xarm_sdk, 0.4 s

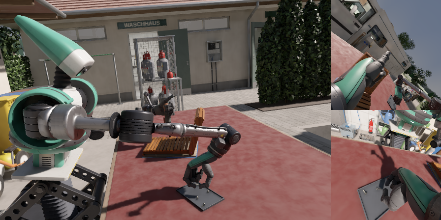R 528 -248 26, -14 -28 -95, -89 46 0, 1, tips 18 35 106, 19 58 108, 7 44 74, -10 40 66, -21 39 60. L 510 212 222, -1 -100 6, -99 0 -16, 0, tips 66 -95 79, 21 -43 77, 5 -42 77, -11 -35 73, -28 -43 75. Base. Camera 361 -936 481, 11 97 -22, 99 -14 -9
right.set_servo_cartesian([528.3, -248.2, 26.2, 179.8, -18.2, -117.0])
right.set_gripper_position(5)
right.move_thumb(17.5, 35.5, 106.5)
right.move_index(18.6, 58.3, 107.7)
right.move_middle(6.5, 43.8, 74.3)
right.move_ring(-10.1, 40.1, 66.1)
right.move_little(-21.0, 39.4, 59.7)
left.set_servo_cartesian([509.5, 212.5, 221.6, -69.1, -80.3, 158.7])
left.set_gripper_position(0)
left.move_thumb(66.2, -95.2, 79.5)
left.move_index(21.5, -42.6, 76.6)
left.move_middle(4.7, -41.8, 76.7)
left.move_ring(-10.9, -35.1, 72.7)
left.move_little(-28.5, -42.6, 74.8)
base.move(0.0, 0.0, 0.0)

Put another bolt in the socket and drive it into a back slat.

right.set_servo_cartesian([527.6, -250.9, 23.3, 179.8, -18.2, -116.8])
right.set_gripper_position(6)
right.move_thumb(17.6, 35.4, 106.5)
right.move_index(18.7, 57.8, 107.6)
right.move_middle(5.7, 43.8, 74.6)
right.move_ring(-10.1, 40.2, 66.0)
right.move_little(-21.1, 39.3, 59.3)
left.set_servo_cartesian([509.3, 212.3, 226.8, -65.8, -80.4, 155.5])
left.set_gripper_position(2)
left.move_thumb(64.9, -95.8, 79.3)
left.move_index(21.5, -42.5, 73.8)
left.move_middle(4.7, -41.4, 73.0)
left.move_ring(-11.2, -36.1, 68.8)
left.move_little(-28.6, -42.4, 73.6)
base.move(-0.1, 0.0, 0.0)
